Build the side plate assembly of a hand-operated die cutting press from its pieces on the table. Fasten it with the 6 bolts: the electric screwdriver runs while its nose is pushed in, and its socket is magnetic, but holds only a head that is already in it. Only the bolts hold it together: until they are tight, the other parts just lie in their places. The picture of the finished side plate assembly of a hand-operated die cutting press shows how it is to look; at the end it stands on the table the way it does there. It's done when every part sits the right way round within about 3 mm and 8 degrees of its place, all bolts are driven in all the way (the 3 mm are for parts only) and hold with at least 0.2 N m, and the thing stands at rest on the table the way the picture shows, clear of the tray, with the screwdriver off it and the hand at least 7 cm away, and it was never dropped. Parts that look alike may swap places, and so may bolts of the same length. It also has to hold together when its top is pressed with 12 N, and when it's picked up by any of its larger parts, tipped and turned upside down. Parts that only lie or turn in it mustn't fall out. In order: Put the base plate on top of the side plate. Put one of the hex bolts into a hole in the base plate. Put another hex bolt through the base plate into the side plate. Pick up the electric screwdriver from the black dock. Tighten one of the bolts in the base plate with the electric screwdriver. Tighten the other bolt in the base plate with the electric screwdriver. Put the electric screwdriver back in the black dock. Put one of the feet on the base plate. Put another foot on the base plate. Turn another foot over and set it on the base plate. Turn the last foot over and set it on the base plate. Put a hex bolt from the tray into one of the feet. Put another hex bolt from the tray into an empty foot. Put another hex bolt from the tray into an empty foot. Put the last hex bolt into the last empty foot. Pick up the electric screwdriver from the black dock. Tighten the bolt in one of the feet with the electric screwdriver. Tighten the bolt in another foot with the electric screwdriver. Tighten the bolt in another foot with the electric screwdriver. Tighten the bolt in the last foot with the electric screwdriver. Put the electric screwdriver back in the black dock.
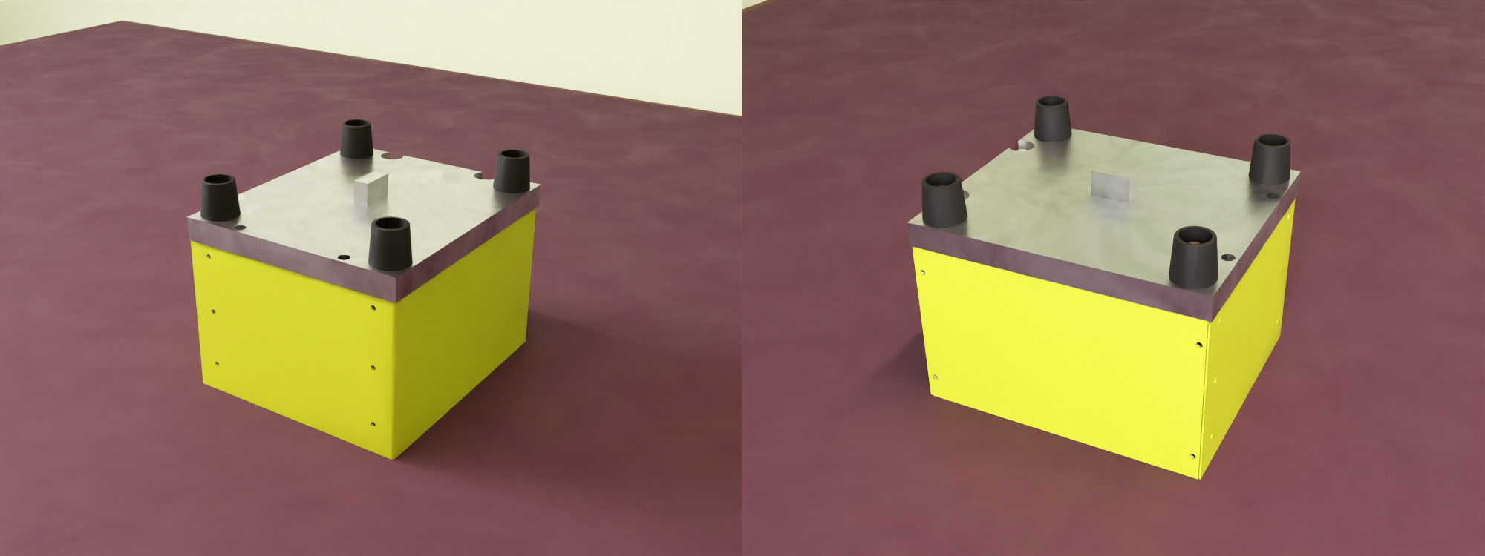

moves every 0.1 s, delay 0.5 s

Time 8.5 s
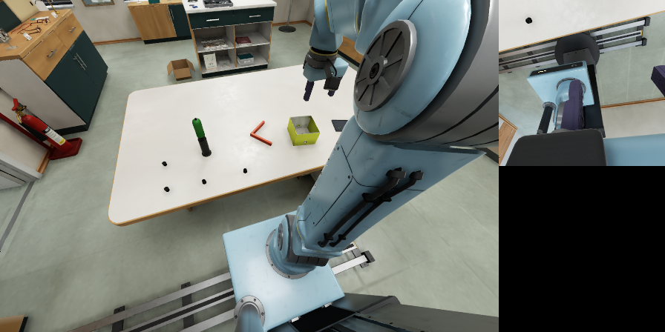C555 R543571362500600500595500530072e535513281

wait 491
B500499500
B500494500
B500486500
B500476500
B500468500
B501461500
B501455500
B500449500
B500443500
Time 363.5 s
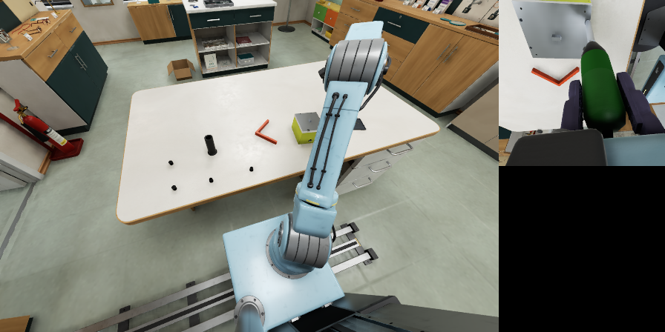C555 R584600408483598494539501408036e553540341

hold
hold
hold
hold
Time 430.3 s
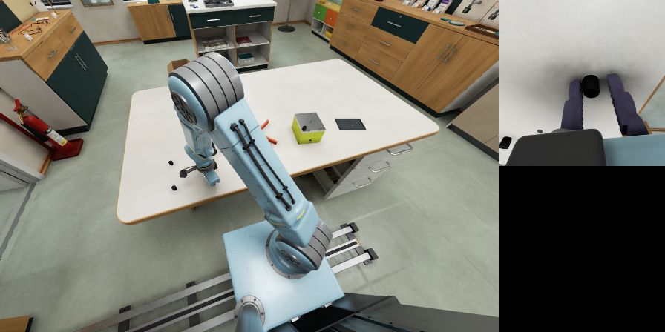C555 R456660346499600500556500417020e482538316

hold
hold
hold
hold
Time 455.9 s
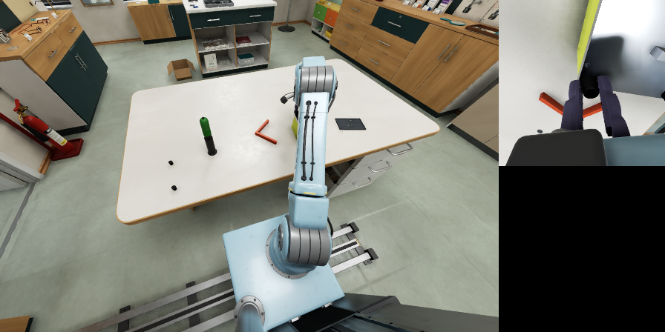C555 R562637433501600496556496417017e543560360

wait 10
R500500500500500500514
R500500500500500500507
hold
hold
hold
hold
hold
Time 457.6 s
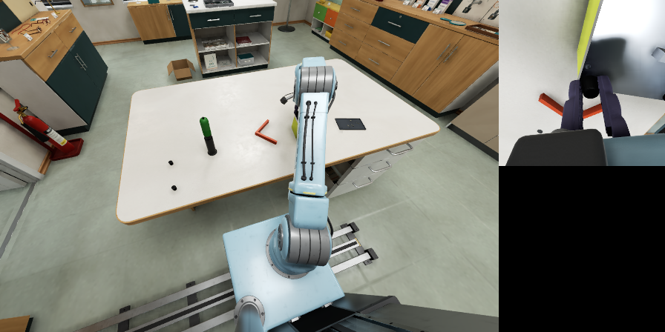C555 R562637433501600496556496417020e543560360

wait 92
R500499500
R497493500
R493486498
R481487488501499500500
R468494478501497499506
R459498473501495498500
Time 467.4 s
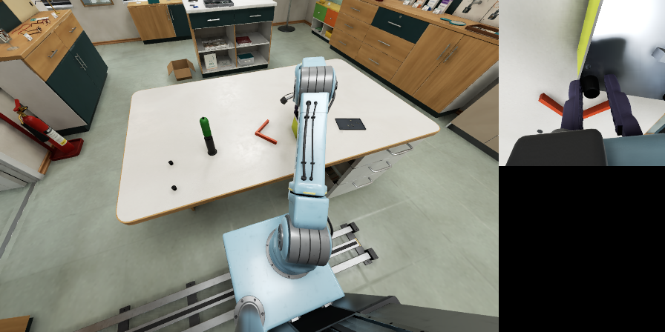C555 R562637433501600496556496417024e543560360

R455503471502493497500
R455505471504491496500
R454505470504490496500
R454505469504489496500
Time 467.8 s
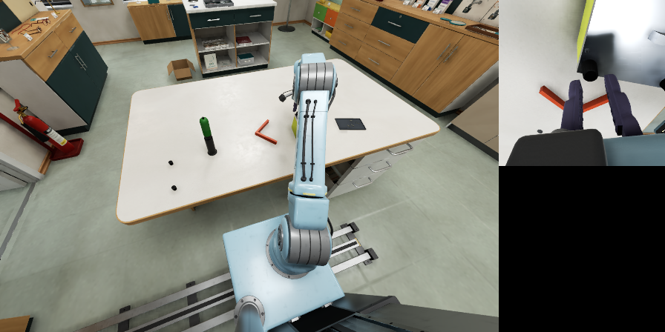C555 R557633431501600496557496418024e541556357

R456505470504489496500
R456505470505489496500e478485477
R458505471505490496500
R458505470505490497500
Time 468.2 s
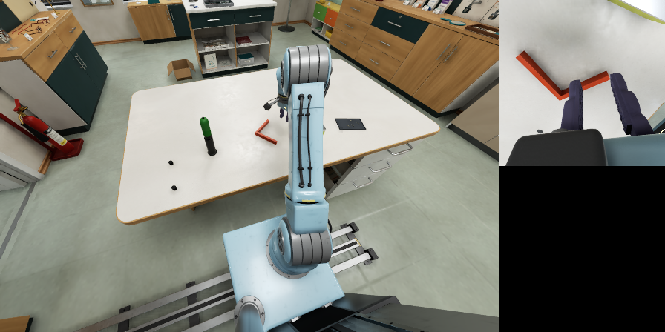C555 R539634419506600501565497424030e529544347

R456505470505489497500
R455504470505489497500
R454504471505490497500
R453504471505489497500
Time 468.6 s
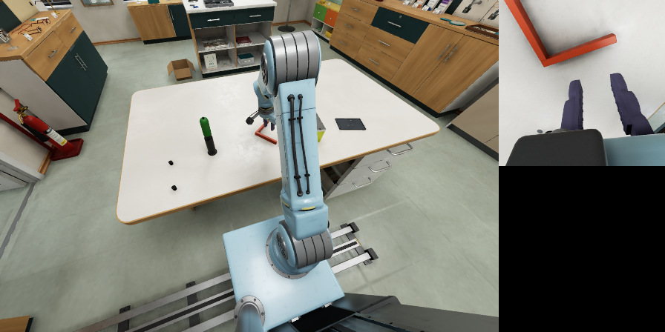C555 R519636405511599509576497435030e518536336

R453505470506489498500
R454505469506489498500
R455505469506489498500
R455506469506489498500
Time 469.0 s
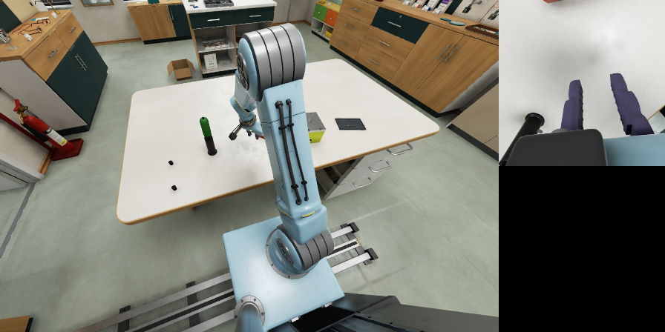C555 R499638392514597519586498448030e507532326

R456506470506490499500
R456505470506490499500
R456505468506489499500
R455505467506489500500
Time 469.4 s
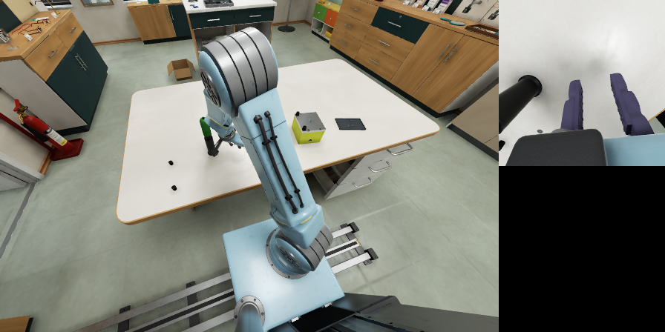C555 R479640379513595530593499463030e494531314

R455505468507489500500
R455505470507489500500e477513466
R453506470506489500500
R455507471505491500500
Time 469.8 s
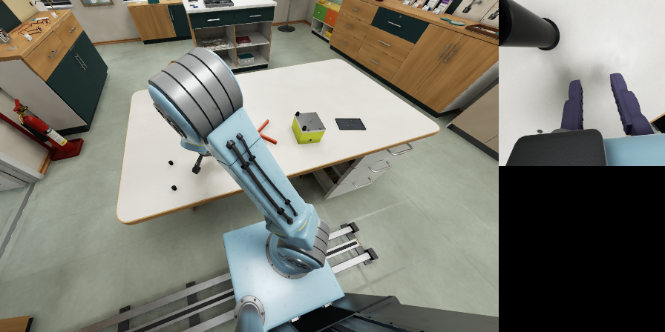C555 R459643365510591540598499478030e481533301

R457507471504493501500
R463509474503496501500
R472511480501498500500
R483514487500498500500
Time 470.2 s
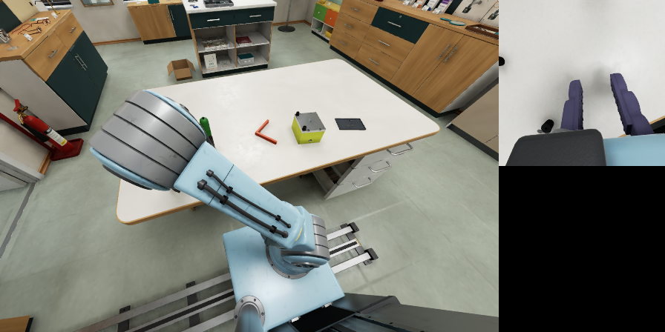C554 R439645351502586550600500495030e470538285

R492515493
R497509497
R499503499
hold
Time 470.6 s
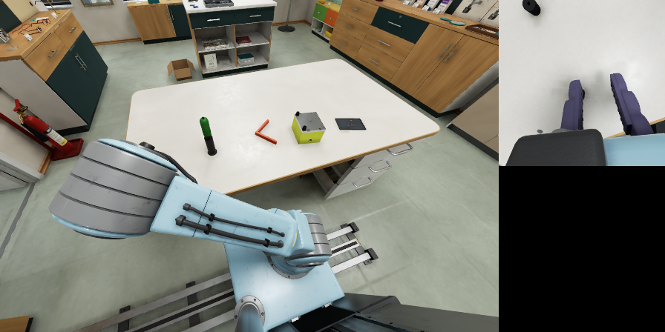C555 R421648338496583555600501506030e461545273

R500500500
hold
hold
hold
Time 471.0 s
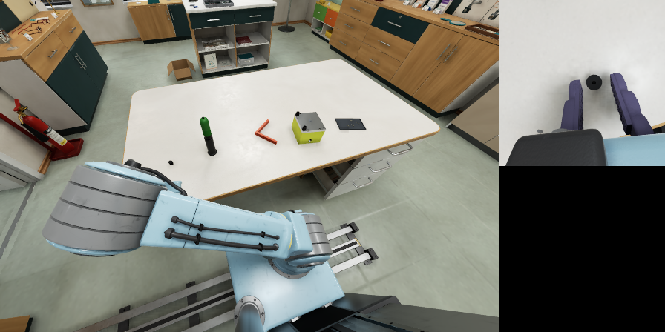C555 R416654335496583555600500507030e457549271

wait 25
R500503500
R499507499
R499510499
R500510500
R500508500
R501505500
R502503500
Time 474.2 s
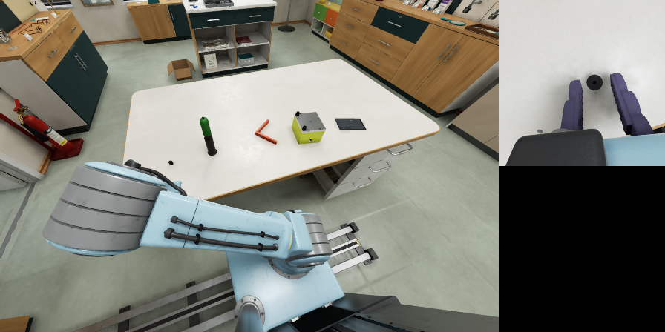C555 R416654335495583555600501507030e457550271

R504501500
hold
hold
R500500501501500500470
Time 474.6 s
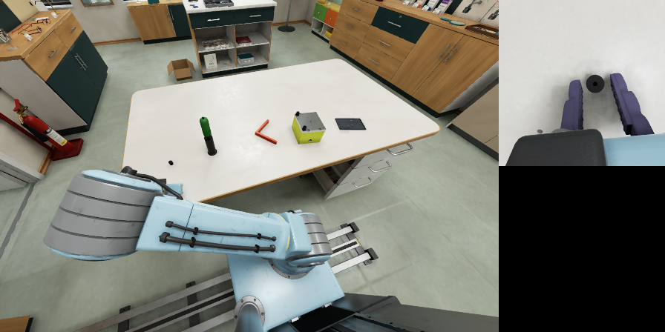C555 R415658334495583555600501507030e455553270

hold
R500500500500500500500
hold
hold
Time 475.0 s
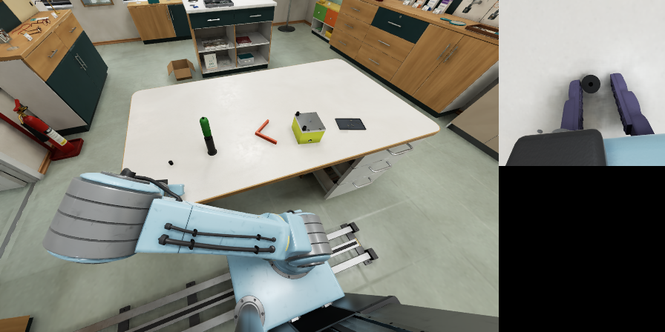C555 R417659334495583555600501507030e454553269

hold
hold
hold
hold
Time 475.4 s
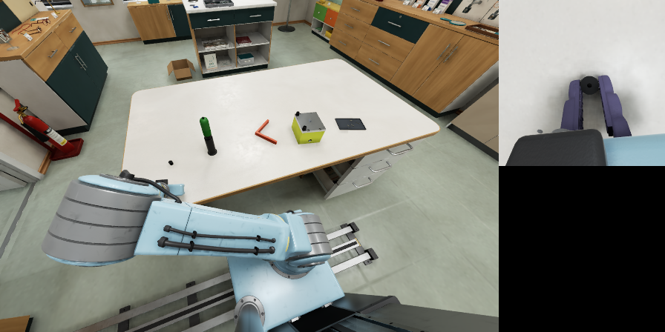C555 R417659334496583556600500507018e454553269

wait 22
R500500500497500500500
R500498500493500499500
R500496501489501499500
R500495500485500499500
R500497500483500499500
R500498500482500499500
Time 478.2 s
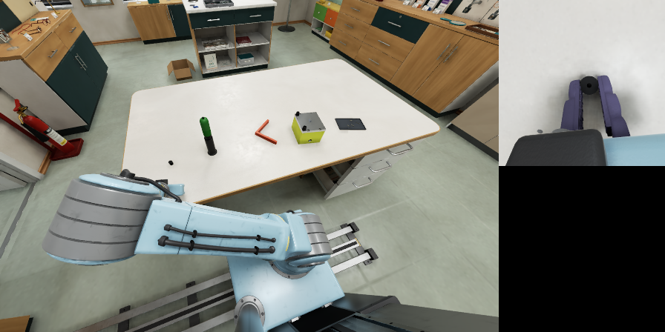C555 R417659334495583556600501507017e454553269

R500500499481500499500
R500500500481500499500
R500500500482499499500
R500500499482499499500
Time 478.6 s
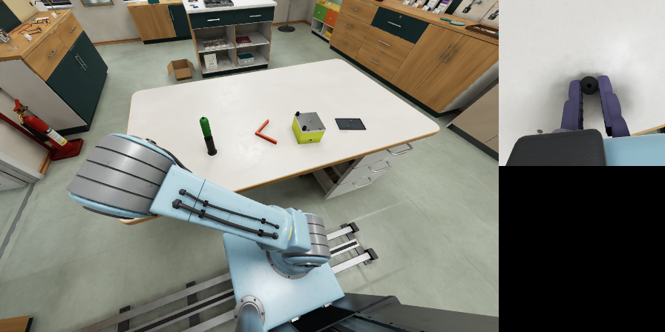C555 R417658334497591542600500507017e459547284

R501500500482500498500
R501501500482500498500
R500501499482500499500
R500501499482500499500
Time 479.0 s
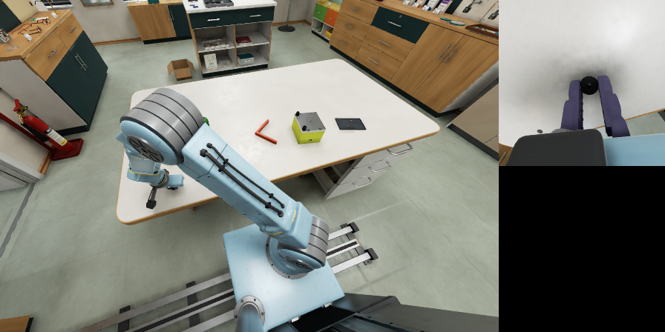C555 R417657334499599516600500506017e467546305

R499500500481500499500
R499500500482500499500
R500500499482500499500
R501500499482500498500e506524527
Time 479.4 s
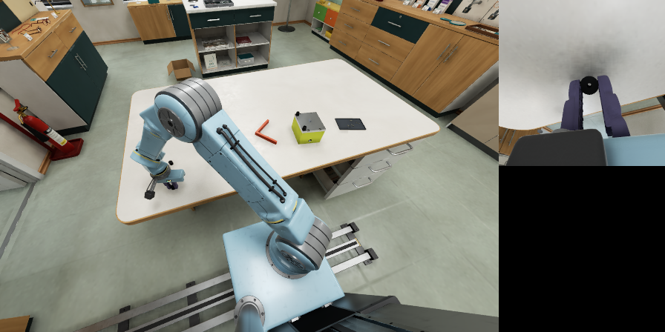C555 R417657334501599490600500507017e472550320

R501500501482500499500
R500500500482500499500
R500502500482500499500
R500504500483500499500
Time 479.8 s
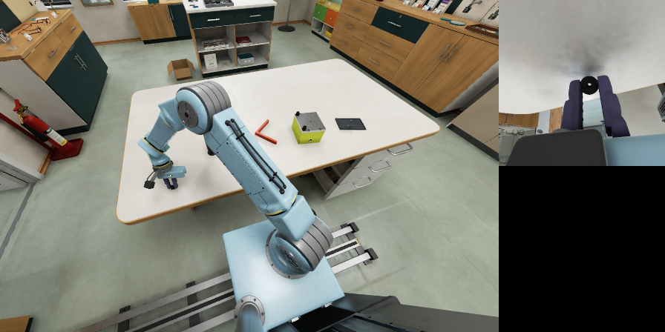C555 R416657334502593463600500507017e474557332

R500504500485500499500
R500504501489500499500
R500503501493500499500
hold
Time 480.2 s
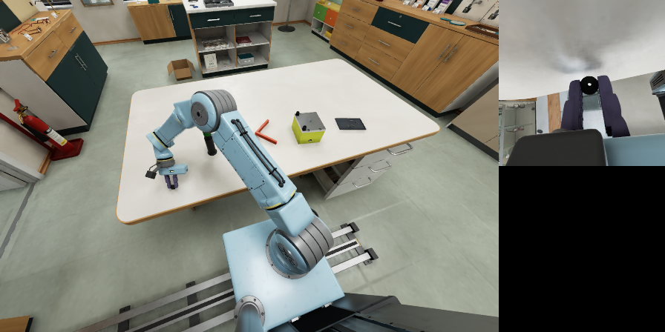C555 R417656334504579439600500507017e476568343

hold
hold
hold
hold
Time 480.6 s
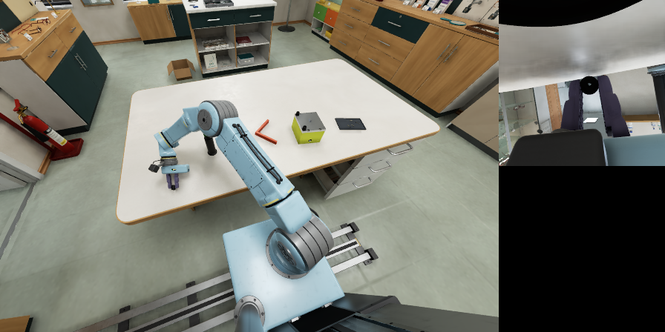C555 R417658334505564423600501507017e477579350

hold
hold
hold
R500500500500500500506
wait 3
R500500500500500500515
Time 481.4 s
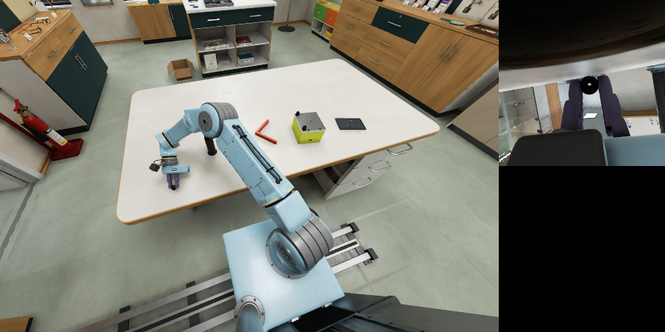C555 R417658334505562422600500507017e476580350

R500500500500500500508
hold
hold
hold
hold
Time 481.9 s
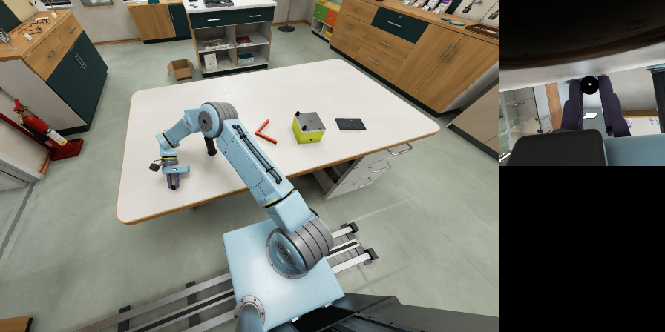C555 R417658334505562422600500507018e476580350

hold
hold
hold
hold
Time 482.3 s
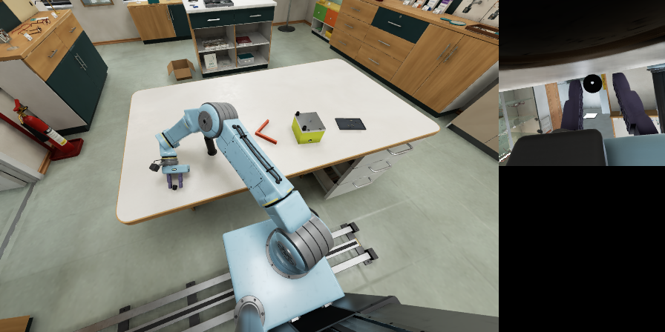C555 R417658334505562422600500507033e476580350

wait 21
R500500500502500500500
R499499500504500500500
R499499500509500501500
R499500500514501501500
R500499499517501501500
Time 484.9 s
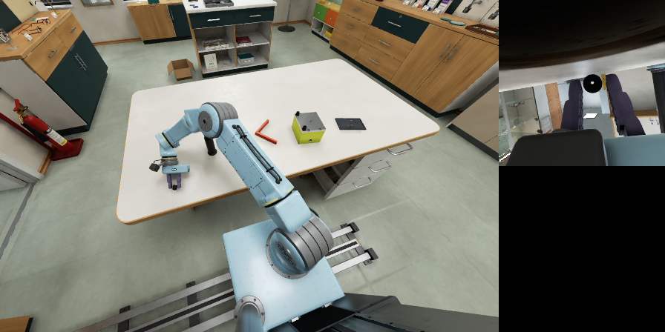C555 R417658334505562422600500507026e476580350

R501500500518500501500
R500500500518500501500
R500501500519501501500
R500501500518501501500
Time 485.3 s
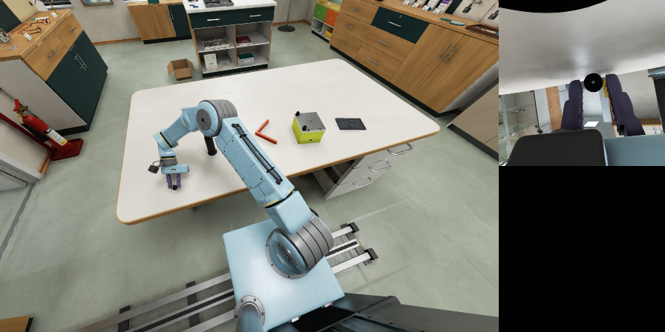C555 R416658334505570429600500507026e476577348

R500500500518500501500
R500500500518500501500
R500500500518500501500
R500500501518501501500
